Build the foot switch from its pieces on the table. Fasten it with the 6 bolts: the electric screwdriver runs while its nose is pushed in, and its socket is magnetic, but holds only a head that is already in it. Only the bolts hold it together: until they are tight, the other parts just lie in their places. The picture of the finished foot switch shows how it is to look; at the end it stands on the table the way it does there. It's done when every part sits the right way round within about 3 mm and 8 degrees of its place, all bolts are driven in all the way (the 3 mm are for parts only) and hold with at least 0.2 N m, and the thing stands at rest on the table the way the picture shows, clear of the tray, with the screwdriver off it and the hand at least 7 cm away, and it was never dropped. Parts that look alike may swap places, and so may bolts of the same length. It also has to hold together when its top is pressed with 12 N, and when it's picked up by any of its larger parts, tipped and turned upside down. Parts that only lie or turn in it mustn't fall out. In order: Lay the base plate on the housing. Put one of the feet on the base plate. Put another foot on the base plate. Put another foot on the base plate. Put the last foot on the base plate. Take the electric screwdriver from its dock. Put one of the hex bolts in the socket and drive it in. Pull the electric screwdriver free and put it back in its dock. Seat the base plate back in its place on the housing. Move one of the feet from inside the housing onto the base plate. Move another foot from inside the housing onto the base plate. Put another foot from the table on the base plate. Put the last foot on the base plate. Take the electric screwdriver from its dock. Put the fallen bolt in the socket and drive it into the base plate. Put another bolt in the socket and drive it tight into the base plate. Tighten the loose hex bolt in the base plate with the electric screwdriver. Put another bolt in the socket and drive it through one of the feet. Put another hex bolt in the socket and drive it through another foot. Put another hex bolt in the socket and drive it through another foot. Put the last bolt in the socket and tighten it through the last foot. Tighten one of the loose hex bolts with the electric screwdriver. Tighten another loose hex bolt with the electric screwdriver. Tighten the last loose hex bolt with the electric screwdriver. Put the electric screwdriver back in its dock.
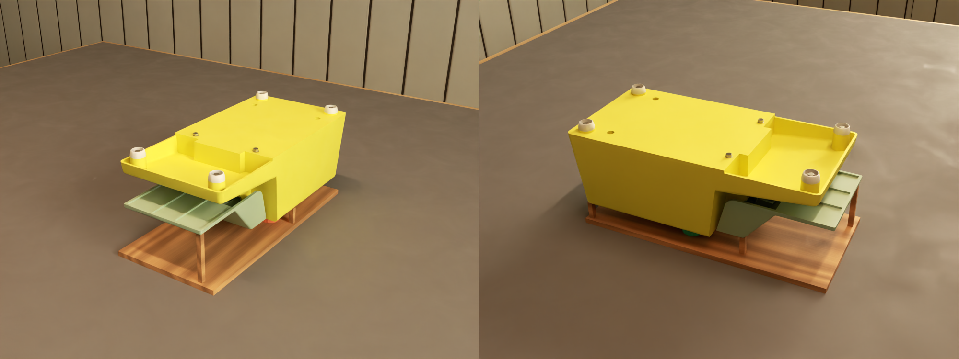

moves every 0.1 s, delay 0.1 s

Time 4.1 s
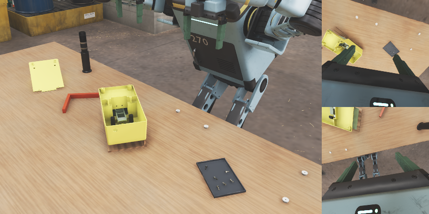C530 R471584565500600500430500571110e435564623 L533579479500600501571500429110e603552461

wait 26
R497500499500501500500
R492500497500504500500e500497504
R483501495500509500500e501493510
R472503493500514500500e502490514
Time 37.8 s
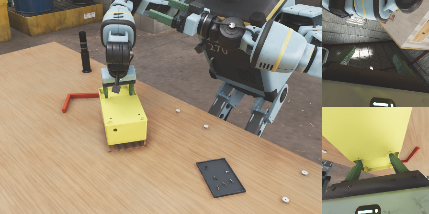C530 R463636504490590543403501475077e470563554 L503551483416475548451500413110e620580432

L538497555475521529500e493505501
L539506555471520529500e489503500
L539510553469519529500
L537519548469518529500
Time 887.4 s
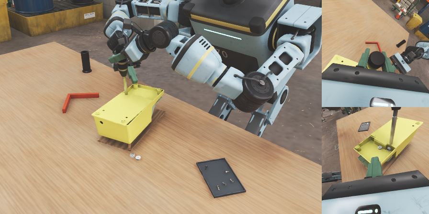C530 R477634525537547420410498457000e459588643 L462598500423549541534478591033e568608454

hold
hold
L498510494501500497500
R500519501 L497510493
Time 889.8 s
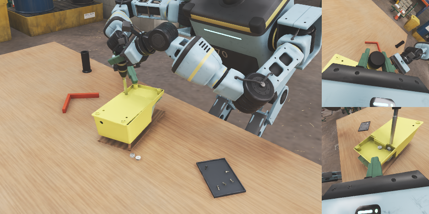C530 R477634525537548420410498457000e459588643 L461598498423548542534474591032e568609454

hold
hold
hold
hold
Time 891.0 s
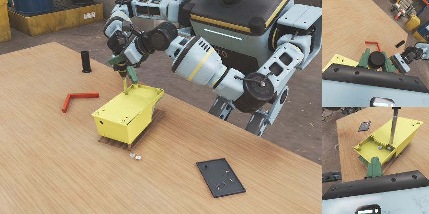C530 R477634525537548420410498457000e459588643 L461598498423548542534474591033e568608454

hold
hold
hold
hold
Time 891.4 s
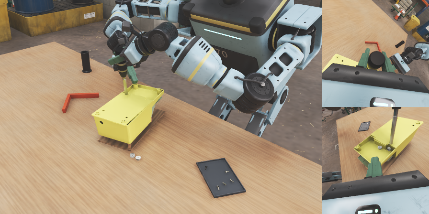C530 R477634525537548420410498457000e459588643 L461598498423548542534474590033e568608454

hold
hold
hold
hold
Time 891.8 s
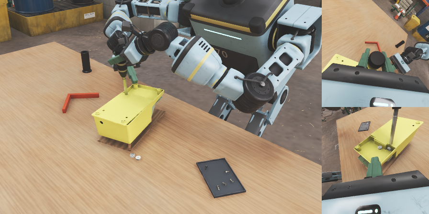C530 R477634525537548420410498457000e459588643 L461598498423548542534474590032e568608454

hold
hold
hold
L497508496
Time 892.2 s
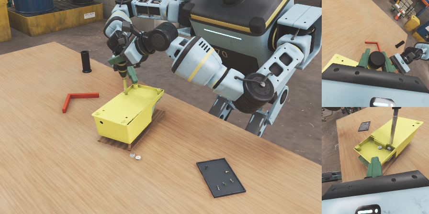C530 R477634525537548420410498457000e459588643 L461598498423548542533474591032e568609454

L497508495502500497500
L497509494503500497500
R500517501 L497509494
L497509493503499497500
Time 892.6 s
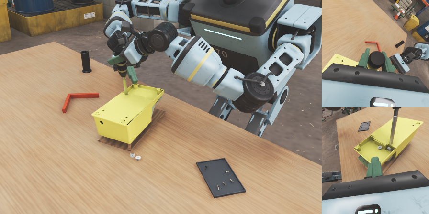C530 R477634525537548420410498457000e459588643 L461598498424548543534473590033e568608454

L497509493503499497500
hold
hold
hold
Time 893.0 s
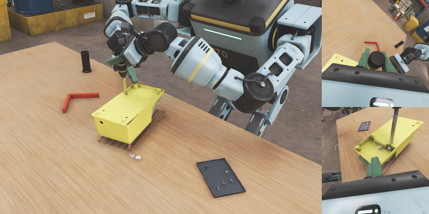C530 R477634525537548420410498457000e459588643 L461598498424548543533472590033e568609454

hold
hold
hold
hold
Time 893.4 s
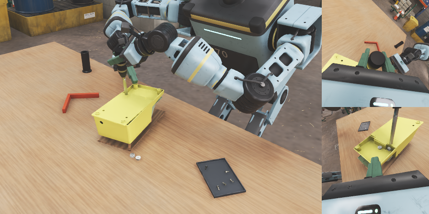C530 R477634525537548420410498457000e459588643 L461598498424548544533471590033e568609454

hold
hold
hold
hold
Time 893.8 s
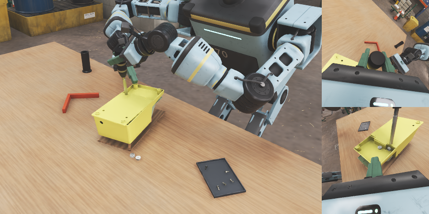C530 R477634525537548420410498457000e459588643 L461598498424548543533471590033e568609454

hold
hold
hold
hold
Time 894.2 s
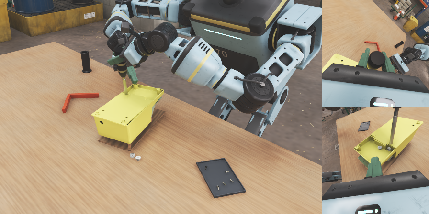C530 R477634525537548420410498457000e459588643 L461598498424548544533471590033e568609454

hold
hold
hold
hold
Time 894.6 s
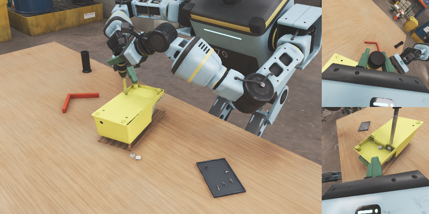C530 R477634525537548420410498457000e459588643 L461598498424548544533471590033e568609454

hold
hold
hold
hold
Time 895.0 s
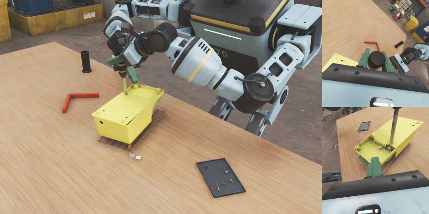C530 R477634525537548420410498457000e459588643 L461598498424548544534472590033e568609454

hold
hold
hold
L497510494
L497509494
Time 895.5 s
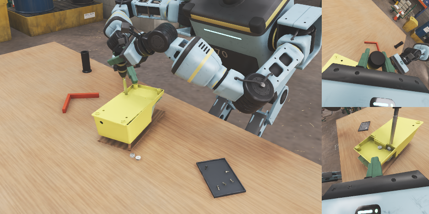C530 R477634525537548420410498457000e459588643 L461598498424547544533471590033e568609454

hold
hold
hold
hold
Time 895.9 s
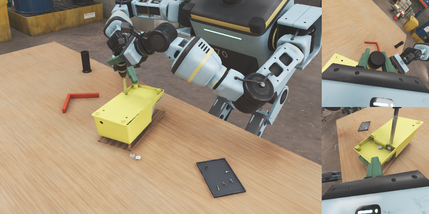C530 R477634525537548420410498457000e459588643 L461598498424548543533471590033e568609454

hold
hold
hold
L497509493502500497500
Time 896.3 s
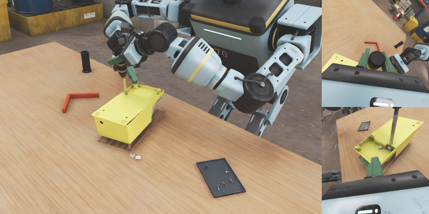C530 R477634525537548420410498457000e459588643 L461598498424548544533471590033e568609454

L497510492
L497510492503500497500
L497510491
R500518501 L497509491504499497500
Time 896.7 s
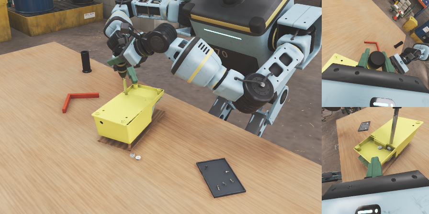C530 R477634525537548420410498457000e459588643 L461599497424547545534470589033e568609454

L497509490
L497510491
hold
hold
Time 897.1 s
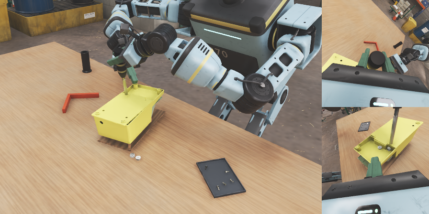C530 R477634525537548420410498457000e459588643 L461599497424547545534469589033e568609454

hold
hold
hold
hold
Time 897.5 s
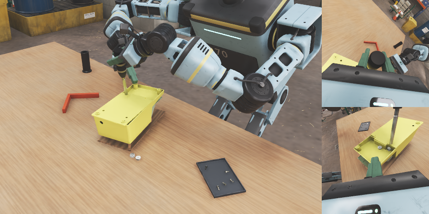C530 R477634525537548420410498457000e459588643 L461599497424547545533469589033e568609454

hold
hold
hold
hold
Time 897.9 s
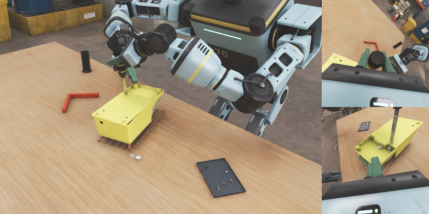C530 R477634525537548420410498457000e459588643 L461599497424547545533468589033e568609454

hold
hold
hold
hold
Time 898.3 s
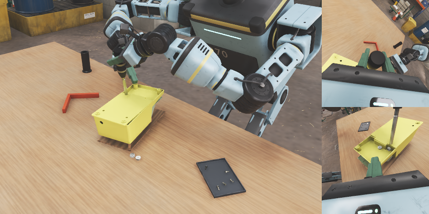C530 R477634525537548420410498457000e459588643 L461599497424547545534469589033e568609454

hold
hold
hold
hold
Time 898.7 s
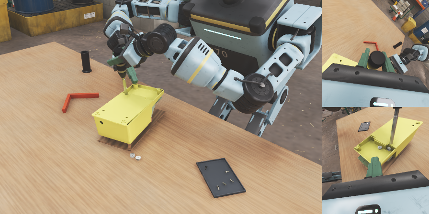C530 R477634525537548420410498457000e459588643 L461599497424547545534468589033e568609454

hold
hold
hold
hold
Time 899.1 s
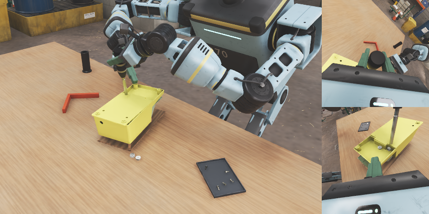C530 R477634525537548420410498457000e459588643 L461599497424547545533469589033e568609454

hold
hold
hold
hold
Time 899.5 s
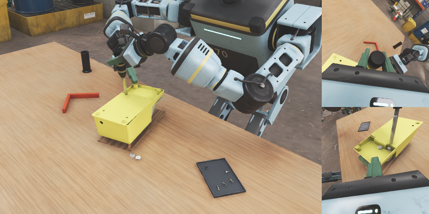C530 R477634525537548420410498457000e459588643 L461598498424547545533468589033e568609454

hold
hold
hold
hold
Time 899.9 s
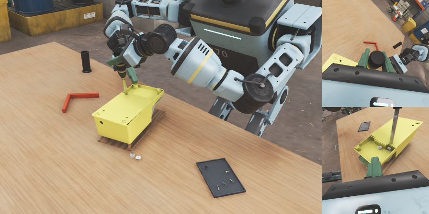C530 R477634525537548420410498457000e459588643 L461599497424547545533468589033e568610454

hold
hold
hold
hold
L497510489
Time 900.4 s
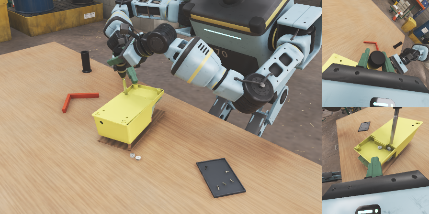C530 R477634525537548420410498457000e459588643 L461598497424547545534469589033e568609454

L497510489502500497500
L497510488503500497500
L497511487
R500519501 L497511487503499497500
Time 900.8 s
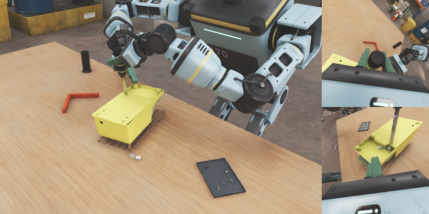C530 R477634525537548420410498457000e459588643 L461598497424546546534467588034e568609454

L496511486504498497500
L496511485504499497500
hold
hold
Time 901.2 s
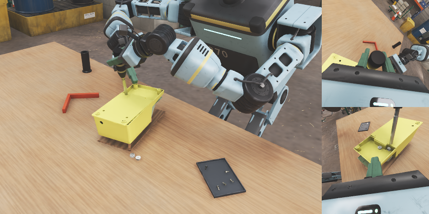C530 R477634525537547420410498457000e459588643 L461599497425546547534466588034e568610454

hold
hold
hold
hold
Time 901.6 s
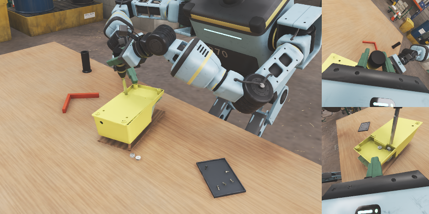C530 R477634525537547420410498457000e459588643 L461599497425546548534465587034e568610454

L497511486502498497500
hold
hold
hold
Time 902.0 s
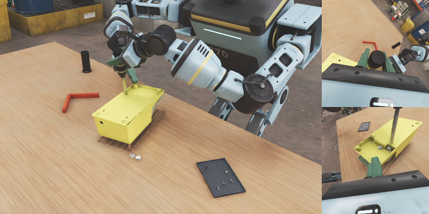C530 R477634525537547420410498457000e459588643 L461599497425546547534465587034e568610454

hold
L496511486
hold
hold
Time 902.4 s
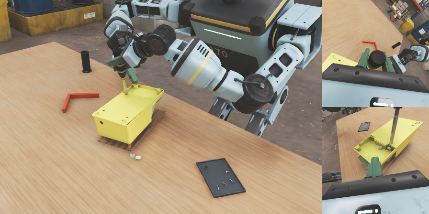C530 R477634525537547420410498457000e459588643 L461599497425546547534465587034e568610454

hold
hold
hold
hold
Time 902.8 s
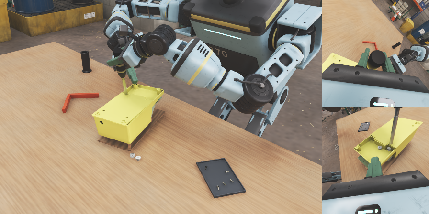C530 R477634525537547420410498457000e459588643 L461599497425546547534465588034e568610454

hold
hold
hold
hold
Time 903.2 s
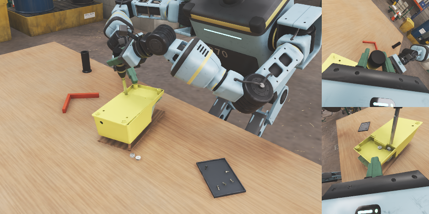C530 R477634525537547420410498457000e459588643 L461599497425546547534465588034e568610454

hold
hold
hold
hold
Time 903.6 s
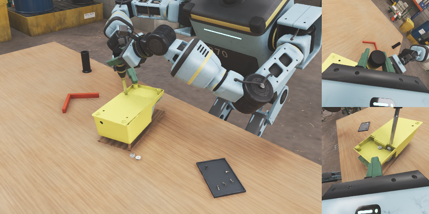C530 R477634525537547420410498457000e459588643 L461599497425546547534465587034e568610454

hold
hold
hold
hold
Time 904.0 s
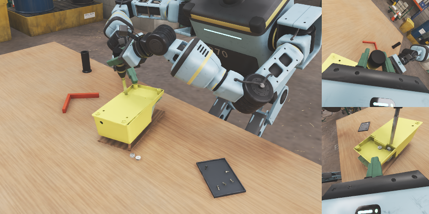C530 R477634525537547420410498457000e459588643 L461599497425546547534465588034e568610454

hold
hold
hold
hold
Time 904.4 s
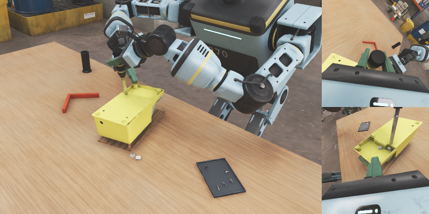C530 R477634525537547420410498457000e459588643 L461599497425546547534465588034e568610454

hold
hold
hold
hold
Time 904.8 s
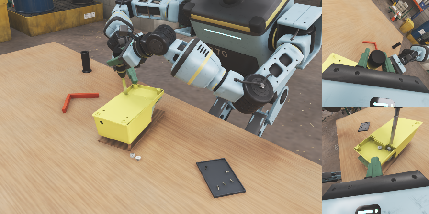C530 R477634525537547420410498457000e459588643 L461599497425546547534465588034e568610454

hold
hold
hold
hold
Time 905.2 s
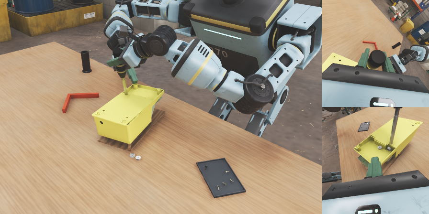C530 R477634525537548420410498457000e459588643 L461599497425546547534465588034e568610454

hold
hold
hold
hold
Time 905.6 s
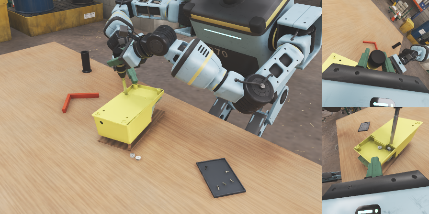C530 R477634525537548420410498457000e459588643 L461599497425546547534465588034e568610454

hold
L496510488
hold
hold
hold
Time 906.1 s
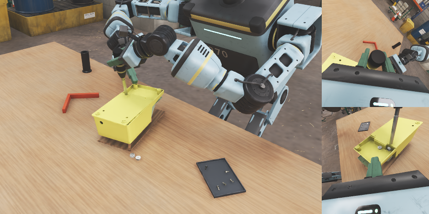C530 R477634525537548420410498457000e459588643 L461599497425546547534465588033e568610454

hold
hold
hold
hold
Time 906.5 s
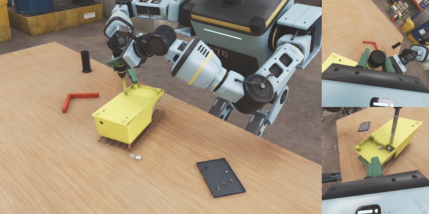C530 R477634525537548420410498457000e459588643 L461599497425546547533465588033e568610454

hold
hold
hold
hold
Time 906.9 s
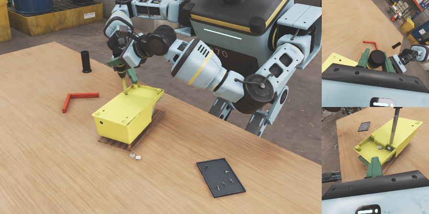C530 R477634525537548420410498457000e459588643 L461599497425546547533465588034e568610454

hold
hold
L496510489501498497500
R500518501 L496510491501498498500
